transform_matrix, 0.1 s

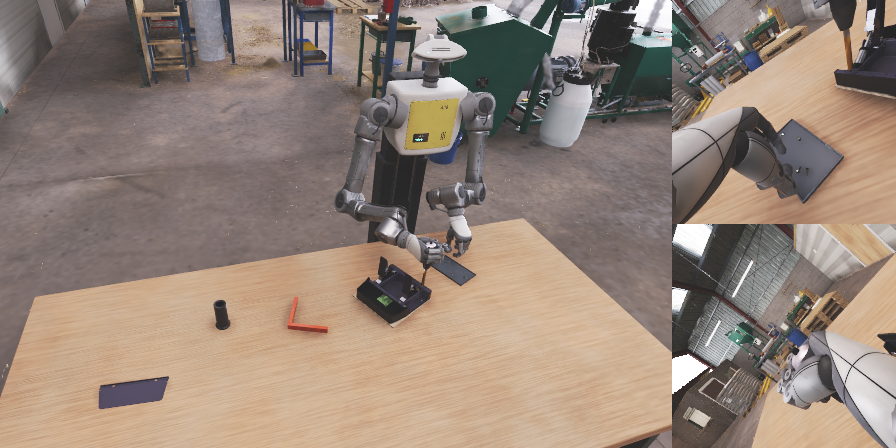R 695 -172 976, 34 94 1, 94 -34 2, 0, tips 22 61 116, 21 38 76, 6 37 76, -9 34 70. L 538 -47 814, 1 -8 -100, -99 -13 0, 7, tips 17 -34 122, 19 -67 123, 7 -47 80, -11 -43 71. Base. Camera 1684 -879 1892, -78 24 -58, 27 96 4
right matrix: -0.022 0.941 0.338 0.695 -0.007 -0.338 0.941 -0.172 1.000 0.018 0.014 0.976; gripper: 0.000; thumb: 0.022 0.061 0.116; index: 0.021 0.038 0.076; middle: 0.006 0.037 0.076; ring: -0.009 0.034 0.070
left matrix: 0.134 -0.991 0.012 0.538 -0.987 -0.134 -0.083 -0.047 0.084 -0.001 -0.996 0.814; gripper: 0.007; thumb: 0.017 -0.034 0.122; index: 0.019 -0.067 0.123; middle: 0.007 -0.047 0.080; ring: -0.011 -0.043 0.071
base: 0.000 0.000 0.000

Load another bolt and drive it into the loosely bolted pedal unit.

right matrix: -0.020 0.941 0.338 0.695 -0.001 -0.338 0.941 -0.172 1.000 0.018 0.008 0.976; thumb: 0.023 0.069 0.112; index: 0.022 0.046 0.060; middle: 0.006 0.046 0.064; ring: -0.010 0.044 0.060
left matrix: 0.134 -0.991 0.012 0.538 -0.987 -0.134 -0.083 -0.047 0.084 -0.001 -0.996 0.815; thumb: 0.017 -0.035 0.122; middle: 0.007 -0.046 0.080
